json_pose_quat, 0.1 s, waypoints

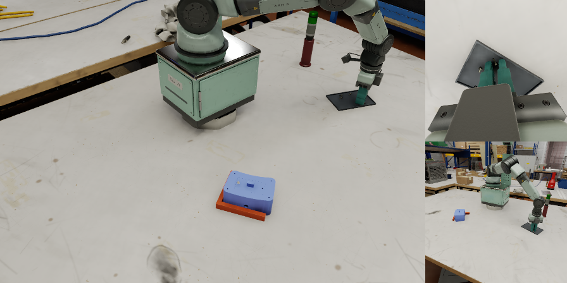R 291 456 15, 0 0 -100, 34 -94 0, 11. Camera 875 -688 816, -59 48 -65, 63 78 0
{"arm": {"position": [0.291, 0.456, 0.015], "rotation": [0.000, 0.985, 0.175, 0.001], "gripper": 0.011}}

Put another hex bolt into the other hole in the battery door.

{"arm": {"position": [0.291, 0.457, 0.016], "rotation": [0.000, 0.985, 0.171, 0.000], "gripper": 0.004}}
